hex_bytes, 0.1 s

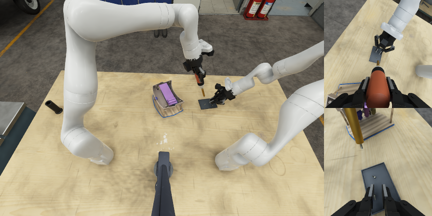R 338 756 510, -54 84 6, 20 6 98, 17. L 193 539 513, 39 92 -5, 36 -21 -91, 36. Camera 810, 0 86 51, 100 0 0

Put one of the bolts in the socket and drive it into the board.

81A7F57F580B7D18D4CD075482571585B774795C2F
